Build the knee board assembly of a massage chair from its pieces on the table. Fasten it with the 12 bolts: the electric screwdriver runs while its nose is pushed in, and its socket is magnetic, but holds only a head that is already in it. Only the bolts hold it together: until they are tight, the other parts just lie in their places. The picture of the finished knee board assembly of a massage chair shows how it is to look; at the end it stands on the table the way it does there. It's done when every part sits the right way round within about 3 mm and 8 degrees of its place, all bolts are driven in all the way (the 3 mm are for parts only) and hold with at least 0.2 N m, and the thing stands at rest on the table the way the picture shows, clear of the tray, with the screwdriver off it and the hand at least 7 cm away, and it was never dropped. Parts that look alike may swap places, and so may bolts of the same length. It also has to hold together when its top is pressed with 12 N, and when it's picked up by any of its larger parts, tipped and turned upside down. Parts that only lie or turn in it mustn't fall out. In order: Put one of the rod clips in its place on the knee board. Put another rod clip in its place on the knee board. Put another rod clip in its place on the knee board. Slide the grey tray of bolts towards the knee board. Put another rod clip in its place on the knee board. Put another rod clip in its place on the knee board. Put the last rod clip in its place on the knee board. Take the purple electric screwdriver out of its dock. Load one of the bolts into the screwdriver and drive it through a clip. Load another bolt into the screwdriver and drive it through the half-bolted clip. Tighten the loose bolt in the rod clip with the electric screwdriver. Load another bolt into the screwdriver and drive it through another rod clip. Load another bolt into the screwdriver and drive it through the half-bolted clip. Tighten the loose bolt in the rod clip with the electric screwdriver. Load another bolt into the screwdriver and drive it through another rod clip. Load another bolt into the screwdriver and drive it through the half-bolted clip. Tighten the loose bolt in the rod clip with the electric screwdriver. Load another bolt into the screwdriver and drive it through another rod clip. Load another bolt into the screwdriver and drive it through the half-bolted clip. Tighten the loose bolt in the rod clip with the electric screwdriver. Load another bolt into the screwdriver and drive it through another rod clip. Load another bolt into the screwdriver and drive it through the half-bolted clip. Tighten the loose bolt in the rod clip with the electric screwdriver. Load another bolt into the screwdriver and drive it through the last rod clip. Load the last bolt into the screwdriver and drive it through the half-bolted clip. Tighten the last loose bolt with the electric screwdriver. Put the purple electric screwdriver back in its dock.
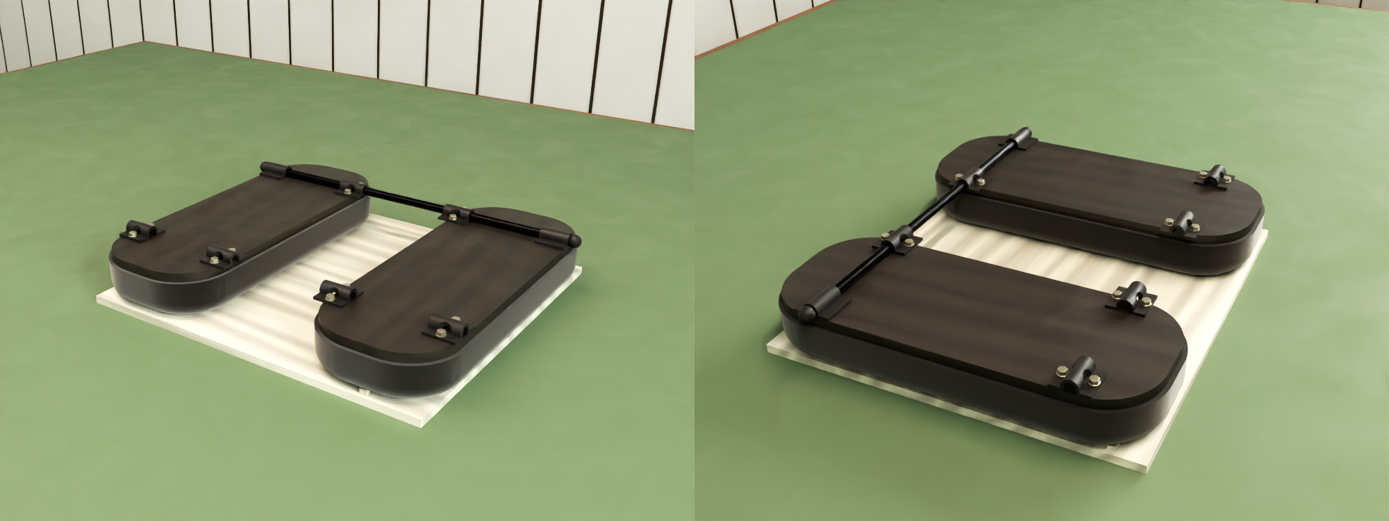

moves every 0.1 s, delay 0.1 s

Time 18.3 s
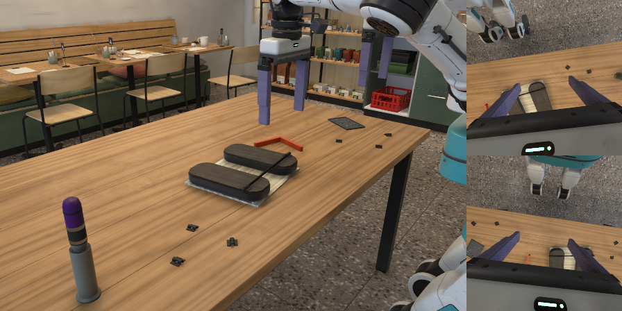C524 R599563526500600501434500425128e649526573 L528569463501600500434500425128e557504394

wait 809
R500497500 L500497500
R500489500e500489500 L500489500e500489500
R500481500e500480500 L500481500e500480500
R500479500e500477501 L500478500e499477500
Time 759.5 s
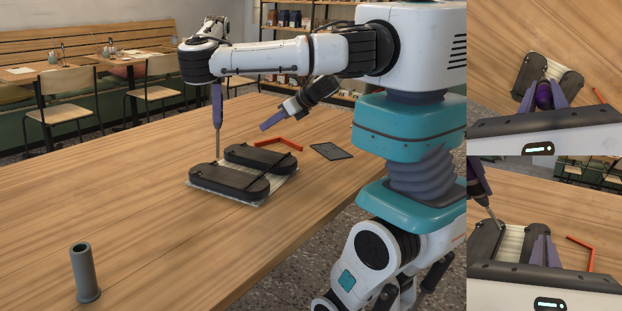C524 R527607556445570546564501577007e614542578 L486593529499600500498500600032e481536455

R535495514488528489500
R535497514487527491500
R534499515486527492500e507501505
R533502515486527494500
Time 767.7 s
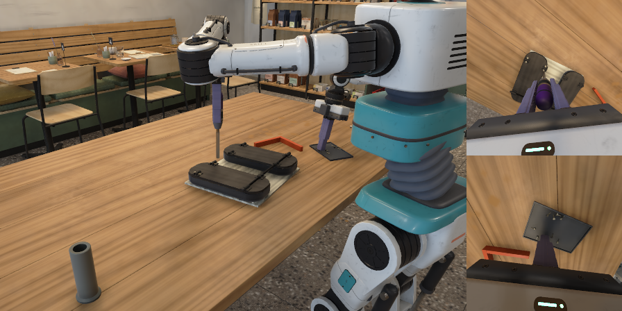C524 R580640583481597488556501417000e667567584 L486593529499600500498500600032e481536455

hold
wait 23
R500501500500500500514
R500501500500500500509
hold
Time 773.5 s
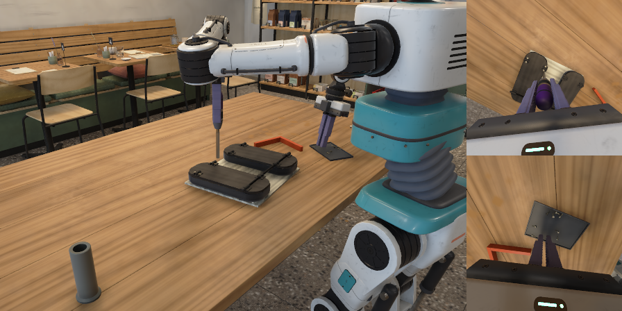C524 R580635583480597488553501415008e668566584 L486593529499600500498500600032e481536455

R500490503499519502500
R499491503499520502500
R499491504499520502500
R499492505500520502500
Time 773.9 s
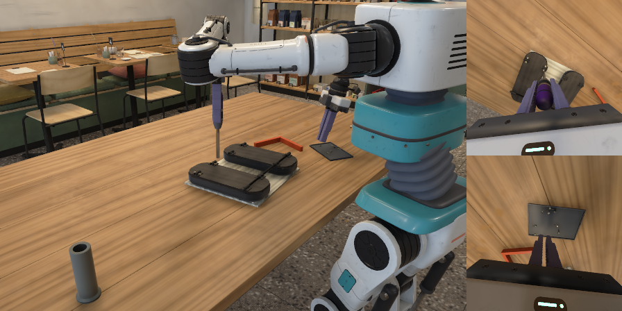C524 R580630584474596494523500403008e672565584 L486593529499600500498500600032e481536455

R499493505500520502500
R499493505500520502500
R500492506500520502500
R500493507500520502500
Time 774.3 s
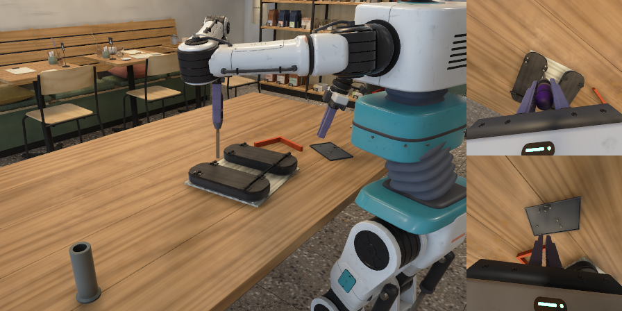C524 R579627587470595503492501400008e674566583 L486593529499600500498500600032e481536455

R499495507500519502500
R499497508500519502500
R499498509500520502500
R499500509501520502500
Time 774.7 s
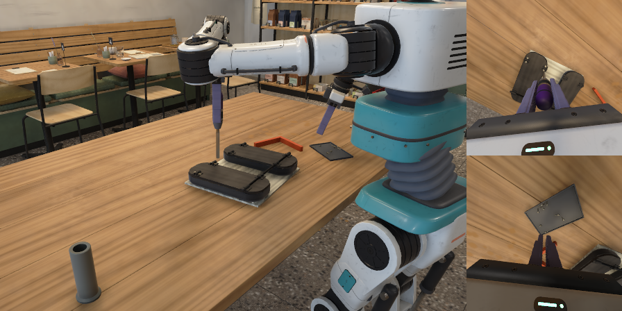C524 R579625591470595512463500407008e674567582 L486593529499600500498500600032e481536455

R499503509501520502500
R500505508501520501500
R501506507501520501500e495505498
R501507506502520502500
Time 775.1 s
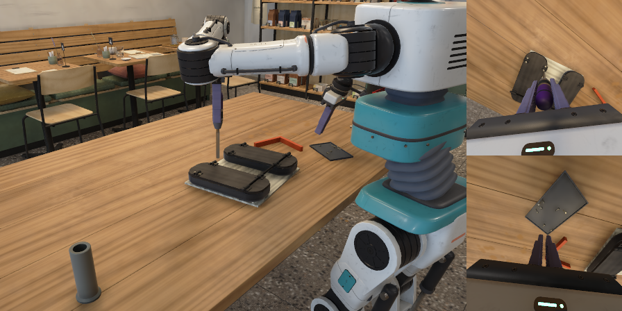C524 R579627594473594522437500422008e672570581 L486593529499600500498500600032e481536455

R501508505502519501500
R502508503502519501500
R502507502502518501500
R502506502501516501500
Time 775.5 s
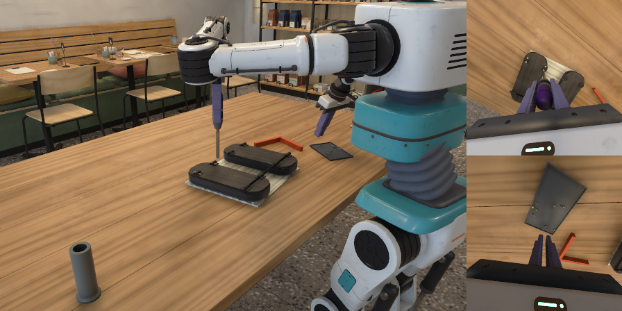C524 R579630596478593531419501441008e670573579 L486593529499600500498500600032e481536455

R501506502501514501500
R501508501501511501500
R500509499501506500500
R500508500501503500500
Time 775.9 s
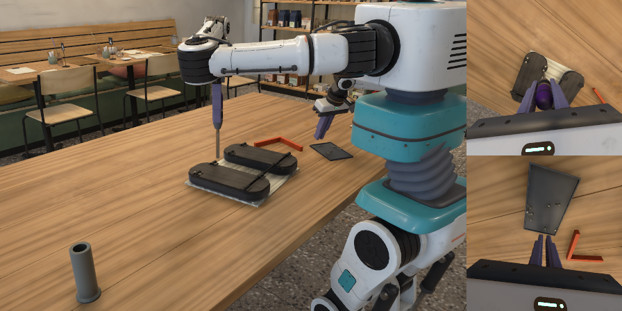C524 R580634597484592536409500458008e666578576 L486593529499600500498500600032e481536455

R500505500500501500500
hold
hold
hold
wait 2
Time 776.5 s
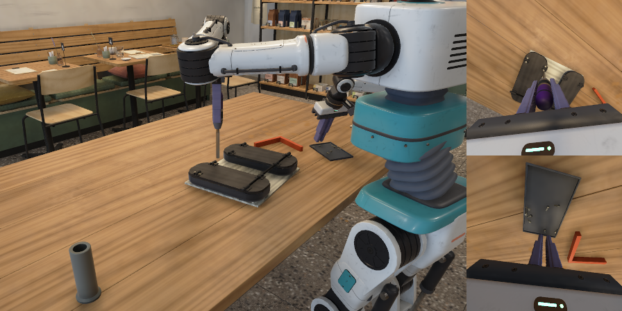C524 R580635597484592536409500458008e666578576 L486593529499600500498500600032e481536455

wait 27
R500502500500501500500
R500507500500504500500
R500511500500505500500
R501510500
R501507500
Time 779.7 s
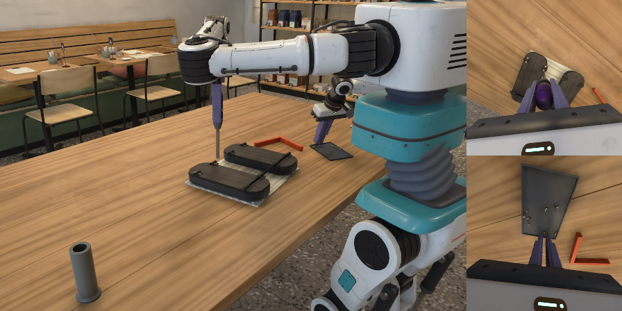C524 R580638597486592537407500463008e665580575 L486593529499600500498500600032e481536455

R500503501
hold
hold
hold
hold
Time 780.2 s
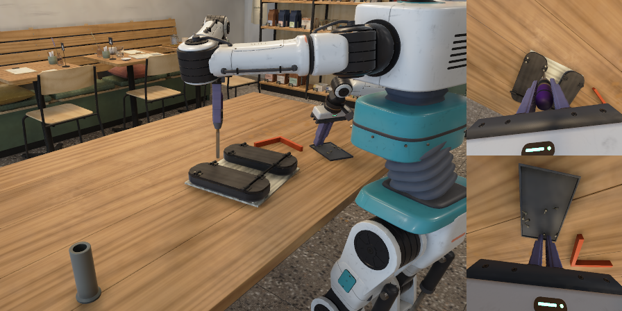C524 R580639597486592537407500463008e665580575 L486593529499600500498500600032e481536455

hold
L500499501
hold
hold
L500499500
hold
hold
R500501500500500500492
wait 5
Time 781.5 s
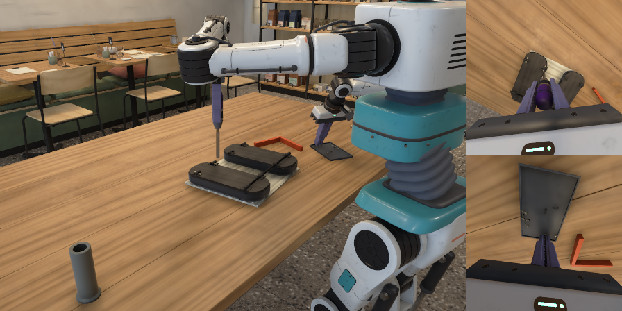C524 R580639597486592537407500463002e665580575 L486593529499600500498500600032e481536455

hold
hold
hold
hold
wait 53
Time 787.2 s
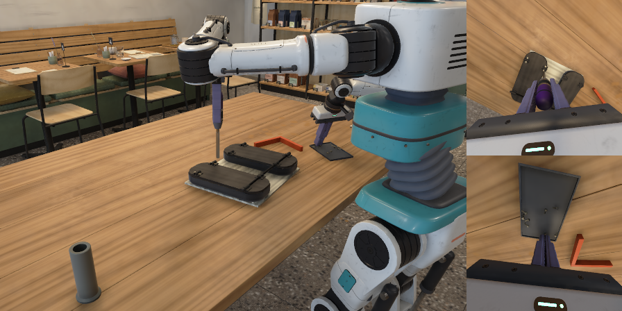C524 R580639597486592537407500463002e665580575 L486593529499600500498500600032e481536455

R501498500
R501489500
R499478499499496500500
R496469496496486498500
R494468493494477496500e500478516
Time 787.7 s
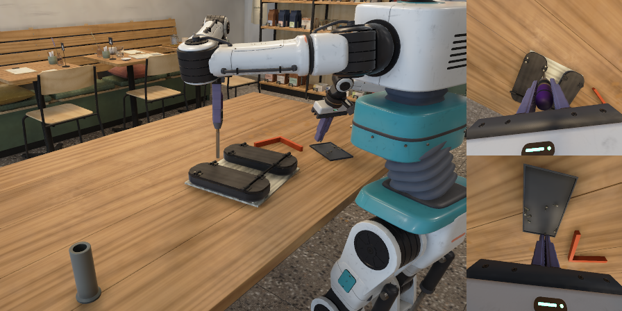C524 R579631596483593533411500454002e665577577 L486593529499600500498500600032e481536455

R493473490492471494500
R492480488492468493500
R490484488492468492500
R488486488493468491500
